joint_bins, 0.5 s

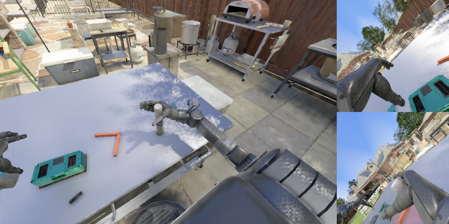R joints 3 36 -4 103 131 -42 -2, 446 -180 195, -1 100 8, 99 -1 16, 96, tips 15 -13 123, 21 105 124, 4 106 125, -13 107 122, -28 105 102. L joints 27 59 -26 127 25 -57 39, 506 264 188, 47 0 -88, -86 21 -46, 96, tips 15 11 123, 24 -104 125, 6 -104 125, -10 -40 66, -21 -39 59. Torso joints 268. Base. Head -32 43. Camera 90 -44 598, 57 -39 -72, -54 -84 3

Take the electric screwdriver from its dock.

129 127 126 130 126 131 130 255 128 128 128 128 128 128 128 128 128 128 128 128 128 128 128 128 128 128 128 128 128 128 255 128 128 128 128 128 128 128 128 128 128 128 128 128 128 128 128 128 128 128 128 128
